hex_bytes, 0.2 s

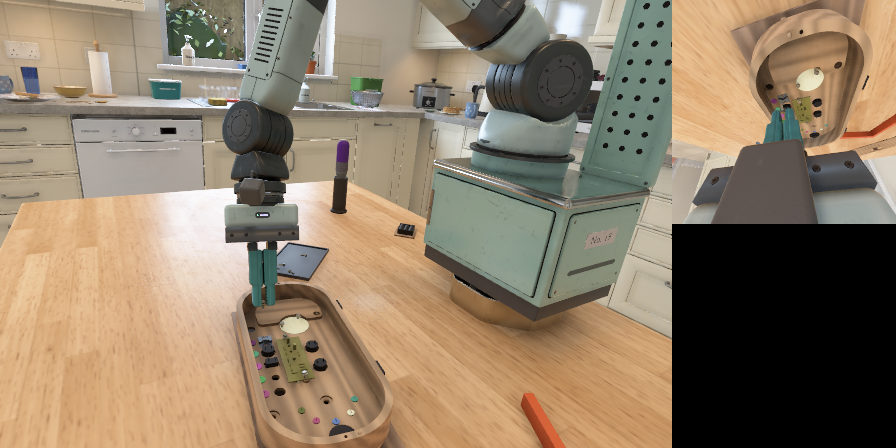R -79 288 482, 10 92 -38, 97 0 25, 6. Camera 370, 2 35 94, 100 -7 0

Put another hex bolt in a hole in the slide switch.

7EA800841800800800DE8
